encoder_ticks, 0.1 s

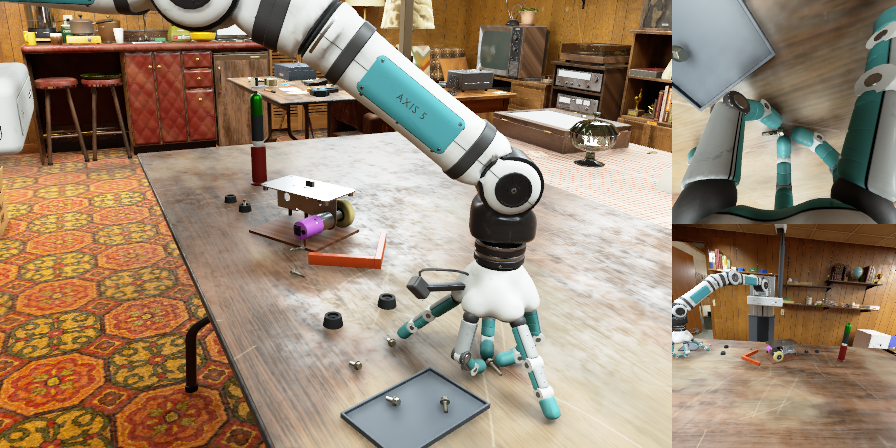R joints 29 83 44 0 53 -46, 675 -339 -1, 0 0 -100, 95 30 0, 20, tips 0 -17 132, 113 -37 129, 11 14 132, -11 15 132, -111 -36 131. Torso joints 755. Base. Camera 230 -858 437, 38 86 -35, 92 -40 0
2377,2994,2551,2046,2646,1520,20,0,-17,132,113,-37,129,11,14,132,-11,15,132,-111,-36,131,755,0,0,2048

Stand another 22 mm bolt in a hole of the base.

2377,2995,2550,2047,2646,1520,14,0,-13,132,113,-37,129,8,12,132,-8,12,132,-113,-37,128,755,0,0,2048
